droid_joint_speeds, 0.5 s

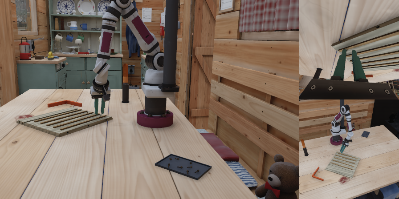R joints -23 30 139 -70 39 146, 258 -17 813, 8 -49 -87, 97 23 -4, 16. Camera 188 1221 1149, -13 -97 -22, -99 12 2

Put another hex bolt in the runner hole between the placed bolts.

[-0.26, -0.06, 0.00, -0.20, -0.03, -0.65, 0.80]
